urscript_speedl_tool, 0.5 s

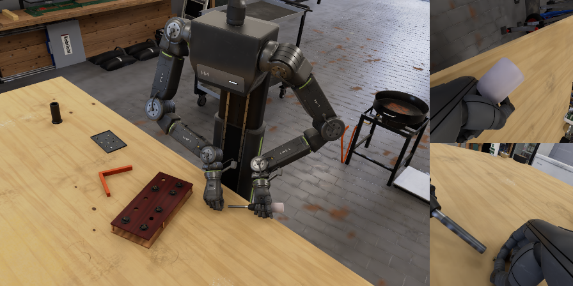R 105 1030 1060, 36 93 -9, -26 0 -97, 0, tips 15 33 90, 16 43 91, 5 37 58, -9 35 52, -18 34 46. L 248 967 970, -23 -11 -97, -37 -91 19, 0, tips 30 -55 86, 17 -30 59, 5 -29 59, -8 -25 56, -18 -24 54. Base. Camera 1787, 4 57 82, 100 -8 0

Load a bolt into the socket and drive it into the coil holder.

speedl(in_tool([0.001, -0.001, -0.002, 0.00, 0.00, 0.00]), a=5) # right
rq_move(255) # right
set_thumb([0.000, 0.000, 0.000]) # right
set_index([0.000, 0.000, 0.000]) # right
set_middle([0.000, 0.000, 0.000]) # right
set_ring([0.000, 0.000, 0.000]) # right
set_little([0.000, 0.000, 0.000]) # right
speedl(in_tool([-0.019, -0.006, 0.003, 0.00, 0.00, 0.00]), a=5) # left
rq_move(255) # left
set_thumb([0.000, 0.000, 0.000]) # left
set_index([-0.002, -0.002, 0.002]) # left
set_middle([0.000, 0.000, 0.000]) # left
set_ring([0.000, 0.000, 0.000]) # left
set_little([0.000, 0.000, 0.000]) # left
set_base([0.000, 0.000, 0.000])
